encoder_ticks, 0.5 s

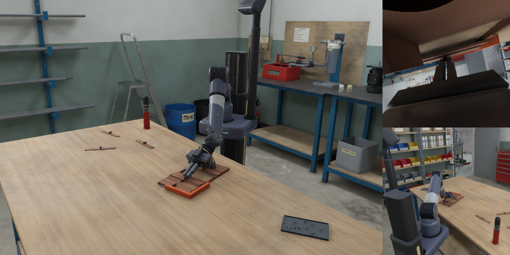R joints -21 71 67 -121 31 -41, 762 163 32, 89 -14 -44, 15 99 -1, 7. Torso joints 455. Base. Camera 1920 819 660, -84 -46 -30, -48 88 0
1809,2851,2806,666,2404,1587,7,455,0,0,2048

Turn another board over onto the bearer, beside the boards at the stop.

1807,2852,2809,662,2407,1593,4,455,0,0,2048
